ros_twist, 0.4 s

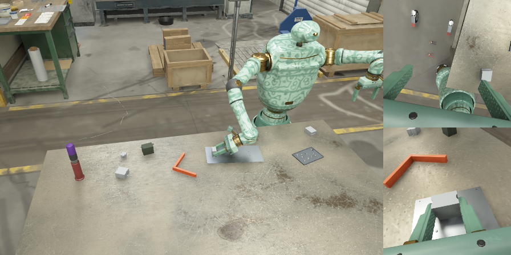R 522 -619 34, -12 -85 -51, -99 14 0, 38. L 512 216 279, 0 0 -100, 0 -100 0, 110. Base. Camera 1681 -1000 1090, -79 17 -59, 20 98 1

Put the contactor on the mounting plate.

right_twist: {linear: {x: 0.000, y: -0.001, z: -0.002}, angular: {x: -0.01, y: 0.00, z: 0.00}}
right_gripper: {position: 0.053}
left_twist: {linear: {x: 0.000, y: 0.000, z: 0.000}, angular: {x: 0.00, y: 0.00, z: 0.00}}
left_gripper: {position: 0.110}
cmd_vel: {linear: {x: 0.000, y: 0.000}, angular: {z: 0.000}}
